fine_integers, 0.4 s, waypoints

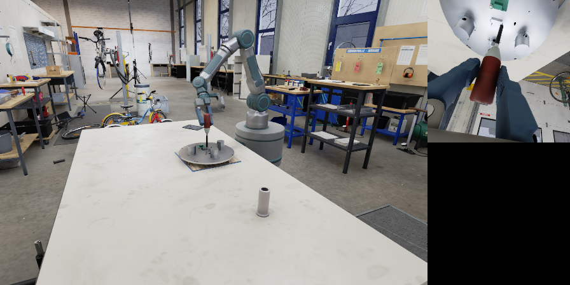R 452 179 187, -1 63 -77, -100 0 0, 37. Base. Camera 941 1381 530, -37 -87 -33, -92 39 1
45219,17877,18692,-18291,18248,6558,3667,0,0,0

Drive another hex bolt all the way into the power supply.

45278,17917,18362,-18283,18238,6544,2746,-2,-7,0
